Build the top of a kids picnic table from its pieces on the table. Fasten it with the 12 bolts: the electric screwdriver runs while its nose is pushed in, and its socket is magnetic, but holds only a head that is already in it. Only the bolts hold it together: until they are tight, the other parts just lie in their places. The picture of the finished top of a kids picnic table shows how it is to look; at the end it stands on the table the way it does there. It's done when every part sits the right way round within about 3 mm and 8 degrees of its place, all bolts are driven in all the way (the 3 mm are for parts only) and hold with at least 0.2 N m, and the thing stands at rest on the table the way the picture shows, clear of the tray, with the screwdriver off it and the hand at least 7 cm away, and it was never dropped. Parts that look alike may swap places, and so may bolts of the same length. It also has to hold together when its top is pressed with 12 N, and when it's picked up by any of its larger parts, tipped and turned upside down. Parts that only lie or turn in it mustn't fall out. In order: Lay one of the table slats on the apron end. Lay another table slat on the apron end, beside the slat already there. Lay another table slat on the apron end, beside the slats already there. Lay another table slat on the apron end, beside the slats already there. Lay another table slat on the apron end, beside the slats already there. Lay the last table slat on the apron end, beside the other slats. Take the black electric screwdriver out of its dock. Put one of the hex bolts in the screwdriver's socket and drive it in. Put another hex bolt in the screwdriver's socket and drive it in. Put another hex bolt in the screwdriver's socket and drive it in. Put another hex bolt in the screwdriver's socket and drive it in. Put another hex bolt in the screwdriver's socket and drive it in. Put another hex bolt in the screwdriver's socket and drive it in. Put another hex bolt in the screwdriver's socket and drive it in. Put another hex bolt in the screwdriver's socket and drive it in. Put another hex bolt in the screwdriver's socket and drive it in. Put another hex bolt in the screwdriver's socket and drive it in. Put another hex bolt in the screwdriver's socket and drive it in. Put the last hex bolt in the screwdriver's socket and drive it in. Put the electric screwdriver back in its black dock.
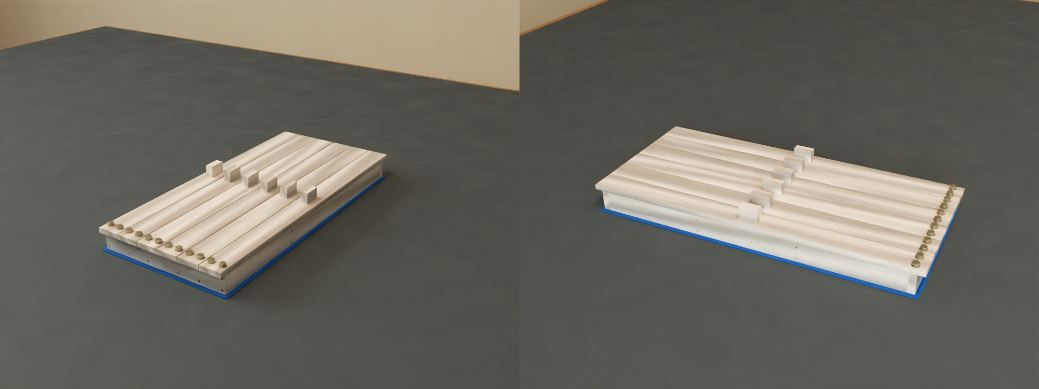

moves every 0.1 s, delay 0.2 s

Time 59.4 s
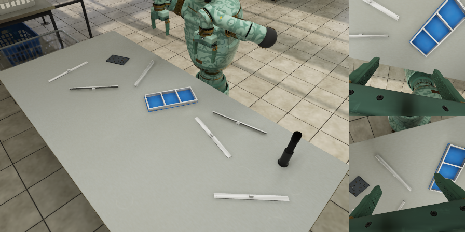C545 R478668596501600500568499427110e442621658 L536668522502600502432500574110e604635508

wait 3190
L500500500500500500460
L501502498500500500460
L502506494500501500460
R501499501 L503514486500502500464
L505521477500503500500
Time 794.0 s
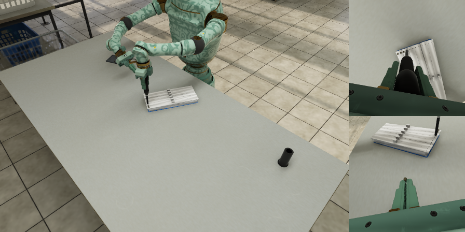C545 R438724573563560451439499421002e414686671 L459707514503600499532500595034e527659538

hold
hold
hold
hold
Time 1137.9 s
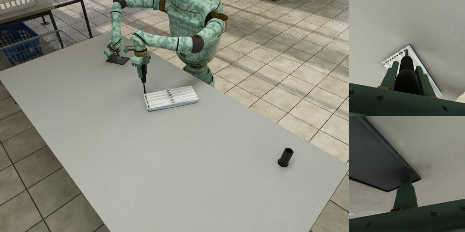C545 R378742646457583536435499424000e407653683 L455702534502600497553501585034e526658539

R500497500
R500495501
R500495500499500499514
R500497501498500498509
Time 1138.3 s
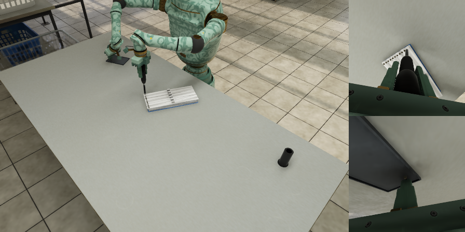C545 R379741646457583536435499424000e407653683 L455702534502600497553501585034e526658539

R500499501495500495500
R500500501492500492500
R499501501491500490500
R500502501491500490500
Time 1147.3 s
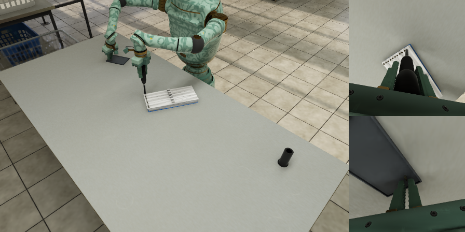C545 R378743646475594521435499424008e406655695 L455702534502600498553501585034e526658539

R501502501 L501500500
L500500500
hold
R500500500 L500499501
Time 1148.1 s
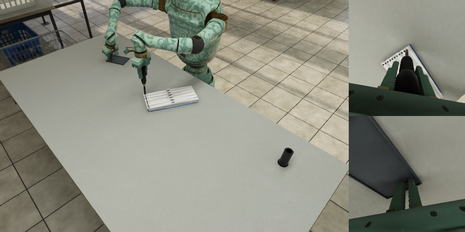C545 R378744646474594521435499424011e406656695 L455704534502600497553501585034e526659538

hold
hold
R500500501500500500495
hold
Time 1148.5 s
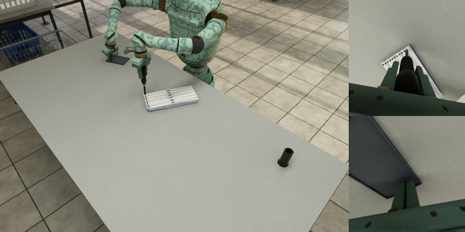C545 R378744646475594521435499424003e406656695 L455704534502600497553501585034e526659538

hold
hold
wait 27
L501499501
L501500501
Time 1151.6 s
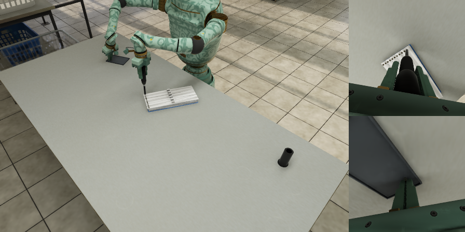C545 R378744646475594521435499424002e406656695 L455704534502600497553501585034e526659538

L500501500
L500501500
hold
L501500501
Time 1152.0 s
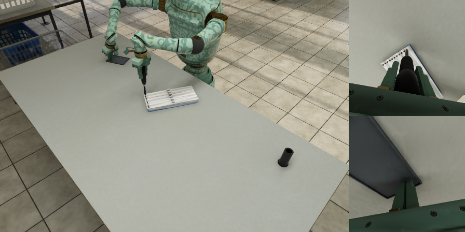C545 R378744646475594521435499424002e406656695 L455704534502600497553501585034e526659538

L501501501
hold
L500499500
hold
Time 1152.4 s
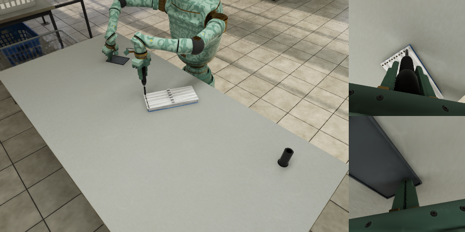C545 R378744646475594521435499424002e406656695 L455705534502600497553501585034e527660538

hold
hold
hold
hold
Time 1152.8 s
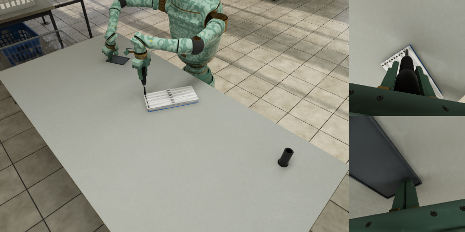C545 R378744646475594521435499424002e406656695 L455705534502600498553501585034e526660538

hold
L501500501
hold
hold
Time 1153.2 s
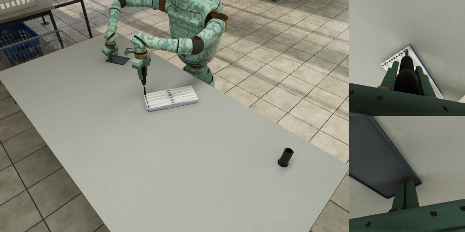C545 R378744646475594521435499424002e406656695 L455705534502600498553501585034e526660538

L500500500
hold
hold
hold
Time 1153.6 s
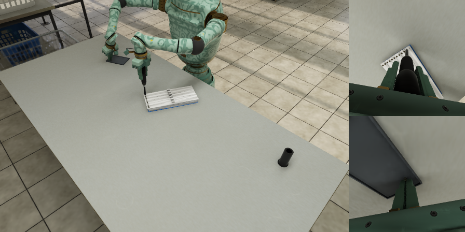C545 R378744646475594521435499424002e406656695 L455705534502600497553501585034e527660538

hold
hold
hold
hold
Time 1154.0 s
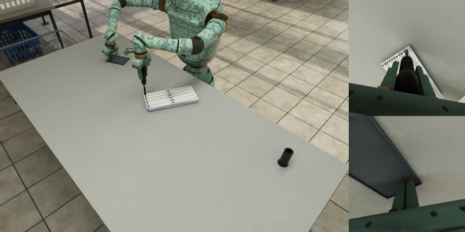C545 R378744646475594521435499424002e406656695 L455705534502600497553501585034e526660538

hold
hold
R501498500 L501501500
R501494500 L501502500
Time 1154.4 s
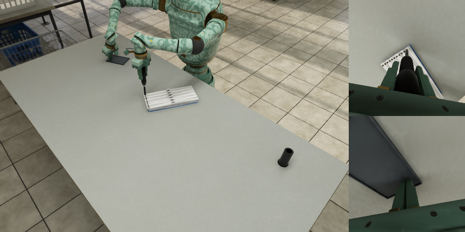C545 R378744646475594521435499424002e406656695 L455705534502600497553501585034e526660538

R501488498 L500503501
R503483496499500499500 L500504501
R509482489496500495500 L500505500
R516485481493500492500
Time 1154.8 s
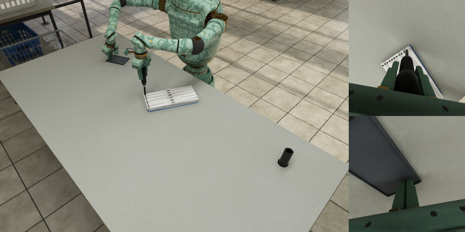C545 R379741645474594521435499424002e406654695 L455705534502600497553501585034e526660538

R525489471490499488500
R532493462487499484500 L500504500
R535495458485499482500
R536495456484499481500
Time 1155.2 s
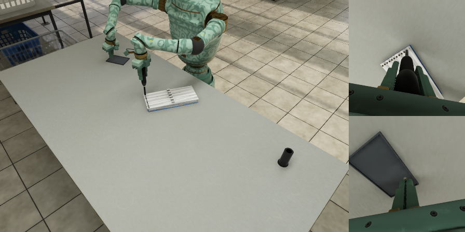C545 R385735638485598511435499424002e406653696 L455706534502600497553501585034e526660538

R537495455483498480500
R538494453483499479500 L500504501
R538493452483499480500 L501504501
R538493453483499480500
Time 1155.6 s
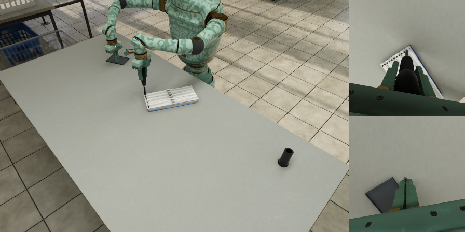C545 R403733617516598486437499423002e406660691 L455706534502600497553501585034e526661539

R537492455483499480500
R536491456484499480500
R535490456484499481500e507523480 L501504500
R535489455484499481500
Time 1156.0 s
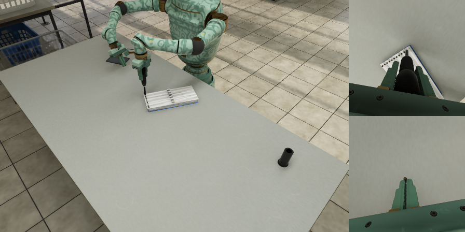C545 R418729597543584465438499422002e407670684 L455706534502600497553502585034e527661538

R534490458485499482500
R531494464487500483500
R524496472490500487500 L500504500
R516496482493500492500 L500504501
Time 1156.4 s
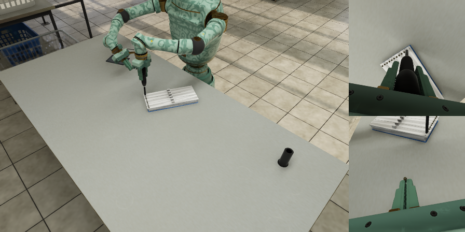C545 R431725581561563452439499421002e410677677 L455707534502600497553502585034e527661538

R509497491496500495500
hold
L500504500
hold
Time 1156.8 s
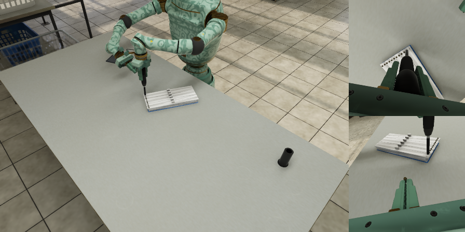C545 R438724572569549446439499421002e413684672 L455707534502600497553502585034e526661539

hold
L501504501
hold
hold
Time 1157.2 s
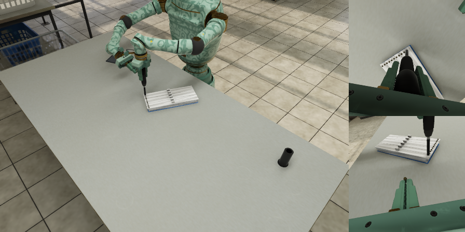C545 R439724572569548446439499421002e413684672 L455707534502600497553501585034e526661539

hold
hold
hold
hold
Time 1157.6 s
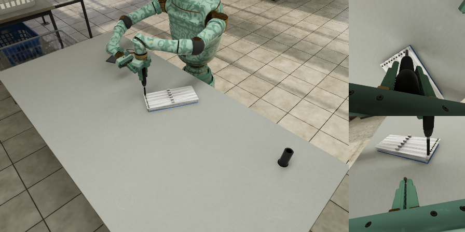C545 R439724572569548446439499421002e413684672 L455707534502600497553502585034e527661539

hold
hold
hold
hold
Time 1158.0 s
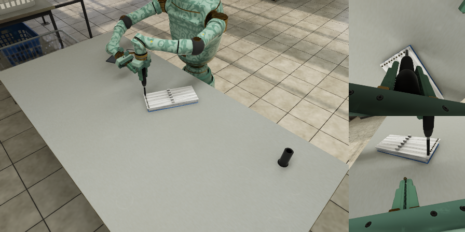C545 R439724572569548446439499421002e413684672 L455707534502600497553502585034e527661539

hold
hold
hold
hold
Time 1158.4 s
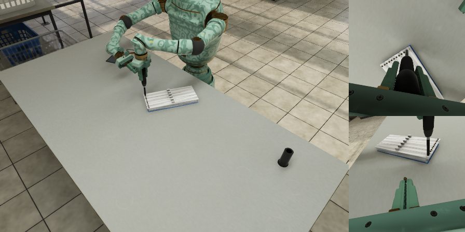C545 R439724572569548446439499421002e413684672 L455707534502600497553502585034e527661539

hold
hold
hold
hold
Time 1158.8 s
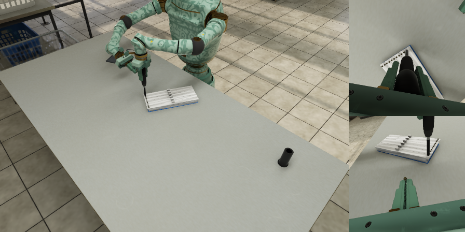C545 R439724572569548446439499421002e413684672 L455707534502600497553502585034e527661539

hold
hold
hold
hold
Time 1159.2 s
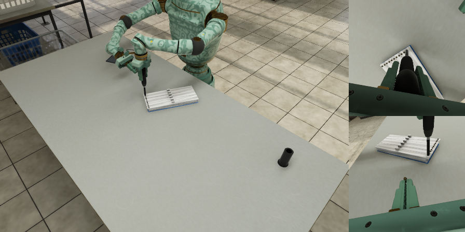C545 R439724572569548446439499421002e413684672 L455707534502600497553502585034e527661539

L500502500501499500500
L500500500501498500500
L500498501500497500500
L501497501500496500500
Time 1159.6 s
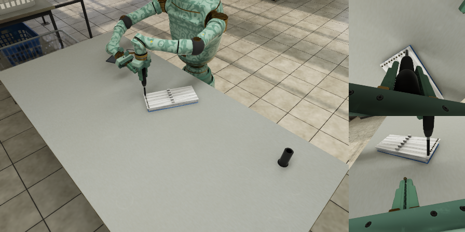C545 R439724572569548446439499421002e413684672 L455707534502600497553501585034e527661539

L501497501
L501496500
L501493500
L501491501
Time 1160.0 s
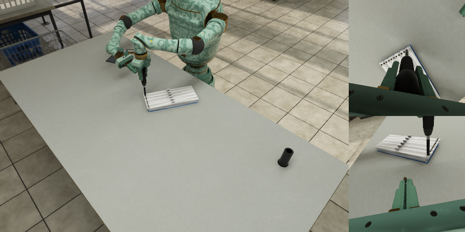C545 R438724572569548446439499421002e413684672 L455706534502600497549501587034e527660538

L500490501
L500490501
L500487501
L501484501
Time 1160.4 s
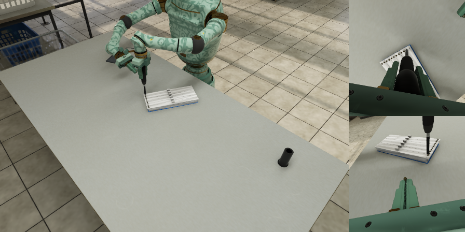C545 R438724572569548446439499421002e413684672 L455704534502600498549501587034e526658539

L501487500
hold
hold
hold
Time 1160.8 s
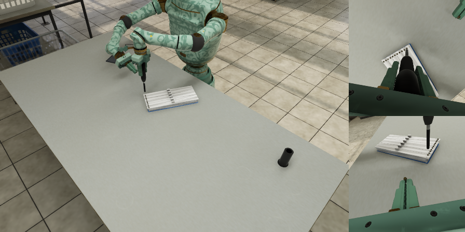C545 R438724572569548446439499421002e413684672 L455699534502600498549501587034e526655539

hold
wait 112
L500496502
L500494503
L498490508500502500500
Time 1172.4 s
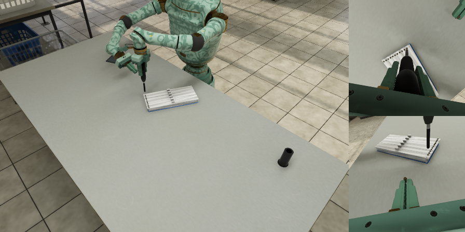C545 R438724572569548446439499421002e413684672 L455699534502600498549501587034e526655539

L495487515500504500500
L491483524500507500500
L488481531501509499500
L486480537501510499500
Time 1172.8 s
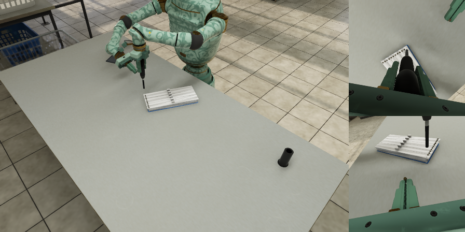C545 R438724572569548446439499421002e413684672 L452694540502600498554501584034e524652541

L485481538500510500500
L485482540500511501500
L484482543500512501500
L484484541500511500500
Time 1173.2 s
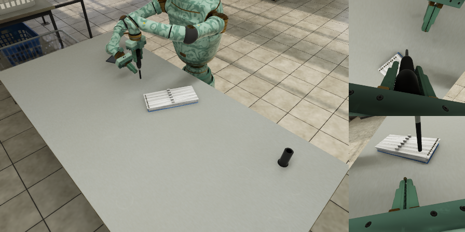C545 R438724572569548446439499421002e413684671 L447687553502600498564500577034e518648545

L486488534500509500500
L490494525500507501500
L494498517500505501500e492504508
L497501509
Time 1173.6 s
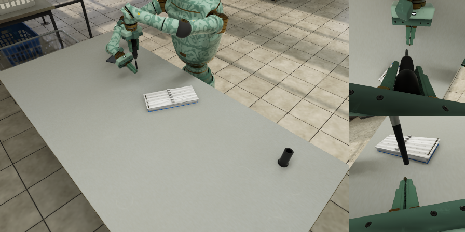C545 R438724572569548446439499421002e413684671 L440682570502600497576501565034e509644555

L499503504500501500500
L501502501
hold
hold
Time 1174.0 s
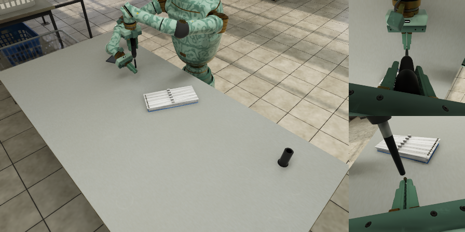C545 R438724572569548446439499421002e413684671 L439683573501600497578501563034e507645556

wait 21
L500500500
L500503500
L501505500
L501505500
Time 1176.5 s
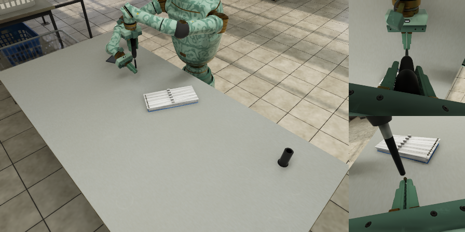C545 R438724572569548446439499421002e413684671 L439683572501600497578501563034e508646556

L501503500
L501502501
L501501501
L501501500
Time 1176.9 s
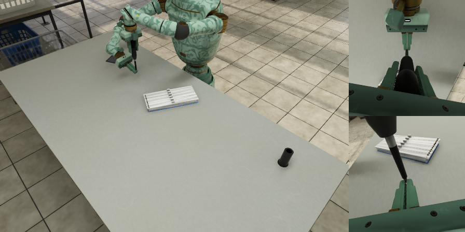C545 R438724572569548446439499421002e413684671 L439686572501600497578501563034e508647555

hold
L500500501
L500500501
L501500501
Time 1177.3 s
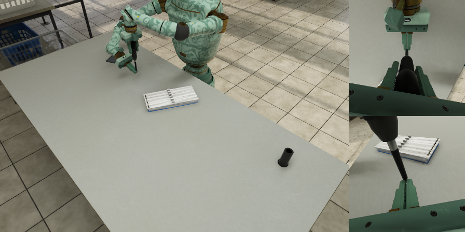C545 R438724572569548446439499421002e413684671 L439687572501600497578501563034e508648555

L501500500
hold
hold
hold
